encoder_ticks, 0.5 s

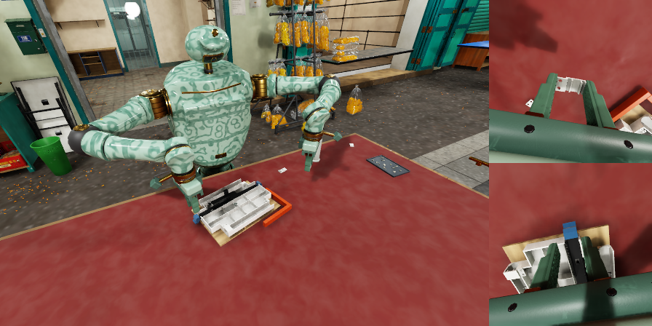R joints 104 48 -94 108 121 -102 -12, 511 -210 83, -1 3 -100, -97 -25 0, 29. L joints 110 53 -99 109 123 -102 -52, 509 256 95, 0 -1 -100, 66 -75 1, 35. Torso joints 199. Base. Camera 1075 -249 598, -77 32 -55, 41 91 -5
3236,2589,980,3276,3427,882,1909,29,3300,2656,925,3290,3448,887,1455,35,199,0,0,2048

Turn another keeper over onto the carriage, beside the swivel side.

3236,2590,980,3276,3427,882,1908,29,3300,2655,925,3289,3448,886,1456,25,199,1,-87,2046
